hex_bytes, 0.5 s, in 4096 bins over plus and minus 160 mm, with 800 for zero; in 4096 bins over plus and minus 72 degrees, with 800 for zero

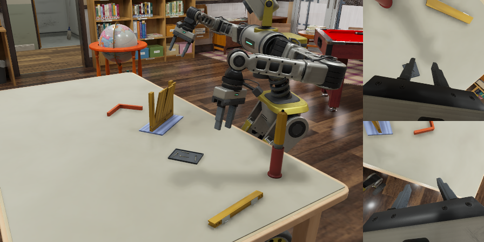R -23 355 1785, -42 91 -7, -86 -37 36, 66. L 134 428 984, -17 98 -9, -71 -19 -68, 43. Base. Camera 613, 0 39 92, 100 0 0

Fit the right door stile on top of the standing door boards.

800800800800800800654B1E94B9EE84A89745992D800800800
